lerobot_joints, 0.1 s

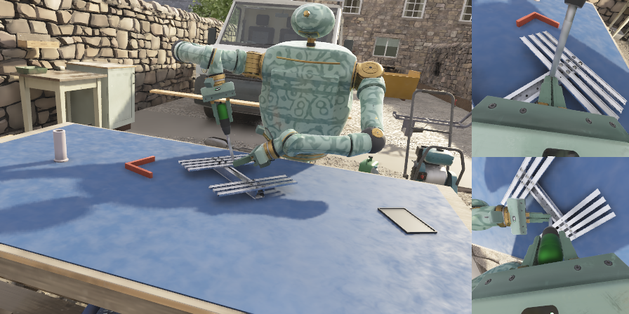R joints 111 53 -98 107 -99 89 3, 489 -198 205, -2 30 -95, 37 -88 -29, 34. L joints 61 14 -74 85 -108 42 -49, 485 -139 56, 6 -86 -50, -100 -7 0, 2. Torso joints 258. Base. Camera 1591 231 457, -90 -31 -31, -35 93 9
{"right_j1.pos": 111.4, "right_j2.pos": 53.3, "right_j3.pos": -98.3, "right_j4.pos": 107.0, "right_j5.pos": -98.6, "right_j6.pos": 88.8, "right_j7.pos": 3.4, "right_grip.pos": 31, "left_j1.pos": 60.7, "left_j2.pos": 14.3, "left_j3.pos": -74.5, "left_j4.pos": 84.5, "left_j5.pos": -107.5, "left_j6.pos": 41.7, "left_j7.pos": -49.0, "left_grip.pos": 1, "t1.pos": 258.3, "forward.pos": 0.0, "left.pos": 0.0, "turn_left.pos": 0.0}

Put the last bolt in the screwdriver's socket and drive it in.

{"right_j1.pos": 111.3, "right_j2.pos": 53.4, "right_j3.pos": -98.2, "right_j4.pos": 107.2, "right_j5.pos": -98.7, "right_j6.pos": 88.5, "right_j7.pos": 3.7, "right_grip.pos": 22, "left_j1.pos": 60.7, "left_j2.pos": 14.3, "left_j3.pos": -74.4, "left_j4.pos": 84.7, "left_j5.pos": -107.5, "left_j6.pos": 41.7, "left_j7.pos": -49.0, "left_grip.pos": 0, "t1.pos": 258.4, "forward.pos": 0.0, "left.pos": 0.2, "turn_left.pos": 0.0}
